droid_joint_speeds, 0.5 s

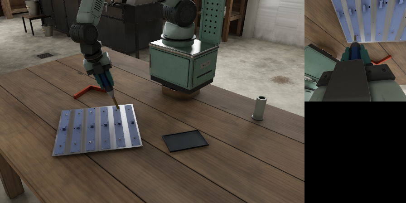R joints 18 44 18 106 -14 51 -46, 402 -60 153, -31 4 -95, 76 -58 -28, 31. Camera 975 748 609, -63 -61 -48, -70 72 0

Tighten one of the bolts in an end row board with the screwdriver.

[-0.16, 0.03, -0.08, -0.05, -0.10, 0.02, 0.15, 1.00]
